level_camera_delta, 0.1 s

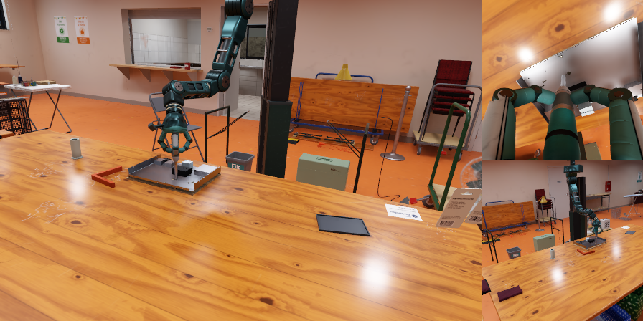R -231 374 1084, 2 100 -1, -21 1 98, 24, tips 0 -21 134, 18 11 134, -17 10 134. Base. Camera 494, 2 34 94, 100 -5 0

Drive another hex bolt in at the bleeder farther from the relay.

R500499500500500500485t500511493i485490487m516494487 B500500500
